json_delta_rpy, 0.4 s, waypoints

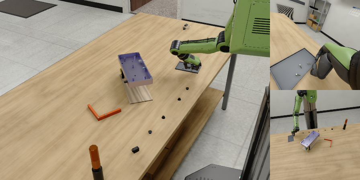R 306 -489 26, 5 -27 -96, -97 -26 2, 6, tips 18 32 106, 18 62 108, 6 44 74, -10 40 66. Base. Camera 169 1019 937, 26 -77 -58, -95 -30 -4

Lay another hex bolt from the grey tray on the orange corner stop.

{"arm": {"position": {"x": 4.1, "y": -16.8, "z": -28.4}, "rotation": {"roll": 1.0, "pitch": -0.9, "yaw": -1.0}, "thumb": {"thumb_x": -0.1, "thumb_y": -0.1, "thumb_z": 0.0}, "index": {"index_x": -0.1, "index_y": -0.3, "index_z": -0.2}, "middle": {"middle_x": -0.2, "middle_y": 0.4, "middle_z": -0.3}, "ring": {"ring_x": 0.0, "ring_y": 0.4, "ring_z": -0.2}}}
